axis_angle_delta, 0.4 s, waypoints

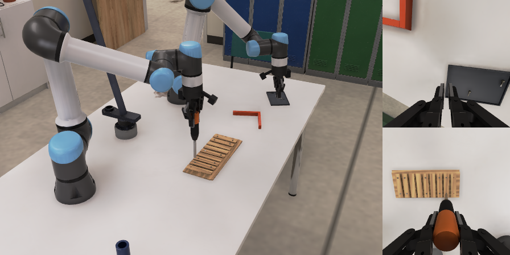R 390 -80 218, 3 0 -100, -2 -100 0, 32. L 538 559 68, 9 -6 -99, -54 83 -10, 8. Camera 1014 -1300 1013, -40 76 -52, 89 45 -2

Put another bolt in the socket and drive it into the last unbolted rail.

right position: 0.0 0.0 0.1; rotation: -1.00 -0.03 0.05 0.1; gripper: 1.5
left position: 1.3 6.7 -0.9; rotation: 0.33 0.33 -0.88 11.7; gripper: 0.9
